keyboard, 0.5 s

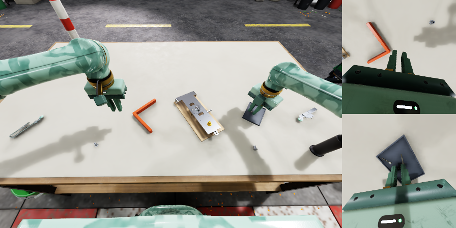R 384 509 382, 0 100 0, 55 0 -84, 12. L -205 403 316, 0 100 -1, -100 0 -1, 14. Base. Camera 525, 0 81 58, 100 0 0

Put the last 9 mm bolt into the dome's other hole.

R> d7 r1 w5
